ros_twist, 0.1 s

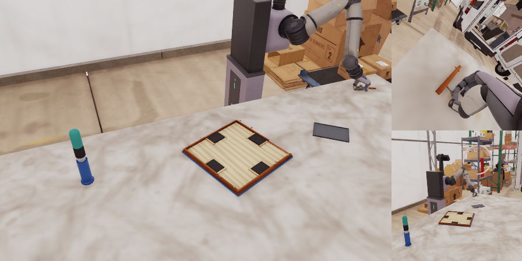R 364 -364 -3, 6 11 -99, 90 -44 0, 0, tips 14 34 90, 16 43 92, 6 36 62, -8 34 56. Base. Camera -943 -1497 914, 27 74 -61, 94 -34 0

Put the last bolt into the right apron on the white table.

twist: {linear: {x: 0.007, y: 0.017, z: 0.001}, angular: {x: 0.00, y: 0.00, z: 0.00}}
gripper: {position: 0.000}
thumb: {thumb_x: 0.000, thumb_y: 0.000, thumb_z: 0.000}
index: {index_x: 0.013, index_y: -0.021, index_z: -0.013}
middle: {middle_x: 0.000, middle_y: 0.000, middle_z: 0.000}
ring: {ring_x: 0.000, ring_y: 0.000, ring_z: -0.021}
cmd_vel: {linear: {x: 0.000, y: 0.000}, angular: {z: 0.00}}
